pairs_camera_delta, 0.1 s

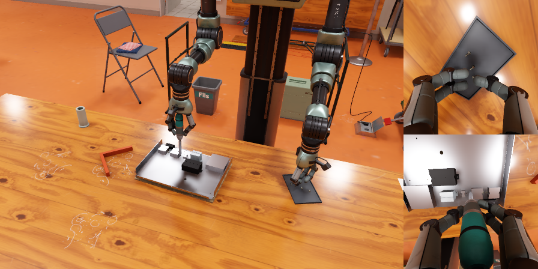R -81 -12 1235, -4 82 56, -93 -24 28, 19, tips 0 -18 145, 12 20 146, -12 16 146. L 358 171 1168, -1 82 57, -77 35 -53, 7, tips 0 13 129, 12 -11 131, -12 -11 130. Base. Camera 827, 2 -82 -57

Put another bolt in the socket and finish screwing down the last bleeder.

R: position x=+0 y=+1 z=+1 grip=-15 thumb thumb_x=+0 thumb_y=+24 thumb_z=-11 index index_x=+0 index_y=-24 index_z=-11 middle middle_x=+0 middle_y=-16 middle_z=-7 | L: grip=+1 thumb thumb_x=+0 thumb_y=-1 thumb_z=+0 index index_x=+0 index_y=+0 index_z=+0 middle middle_x=+0 middle_y=+0 middle_z=+0
